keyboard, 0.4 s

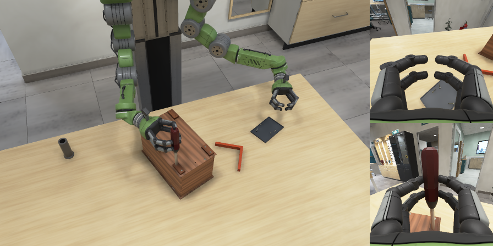R -34 889 672, 76 -8 -64, -64 3 -77, 23, tips 18 -20 145, 18 19 145, -18 19 146, -18 -19 145. L 468 1068 996, 0 26 -97, -100 0 0, 12, tips 18 14 131, 18 -14 131, -18 -14 131, -18 14 131. Base. Camera 1988, 0 76 65, 100 0 0

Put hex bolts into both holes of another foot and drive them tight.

R> r10 s1 x15 L> x1
